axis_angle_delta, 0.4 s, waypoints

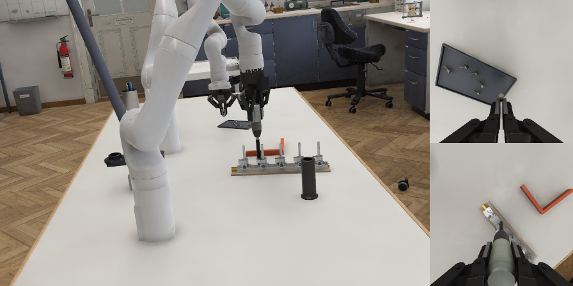R 373 31 194, 0 0 -100, 77 64 0, 32. L 294 588 69, 3 26 -97, -100 9 0, 3. Camera 217 -1520 623, 1 95 -31, 99 -4 -10

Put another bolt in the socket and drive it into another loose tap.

right position: 0.0 -0.1 1.4; rotation: 0.99 -0.13 -0.05 0.4; gripper: 2.2
left position: 0.0 0.0 -0.1; rotation: 0.81 -0.58 0.09 0.1; gripper: 0.0
